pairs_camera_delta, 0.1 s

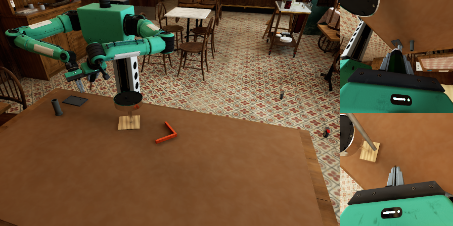R -520 -133 1323, 34 93 13, -87 37 -32, 2. L -403 -187 1158, -38 36 85, -79 36 -50, 33. Base. Camera 864, 0 -81 -59

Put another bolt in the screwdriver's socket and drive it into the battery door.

R: position x=+21 y=+5 z=-31 rotation rx=-6.9 ry=-7.7 rz=-3.1 grip=-2 | L: position x=+0 y=-1 z=+0 grip=-32 | base forward=+0 left=+0 turn_left=+0.0
